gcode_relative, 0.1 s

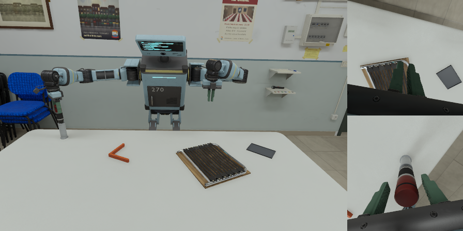R 460 -650 198, -1 0 -100, -72 -69 0, 62. L 437 298 275, 0 0 -100, 0 100 0, 9. Base. Camera 1627 44 654, -92 2 -38, 1 100 2

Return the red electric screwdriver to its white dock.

T1 G91 G1 X-0.4 Y-0.5 Z20.0
T2 G91 G1 X0.0 Y0.0 Z0.0 A0.0 B0.0 C0.0 S9.6
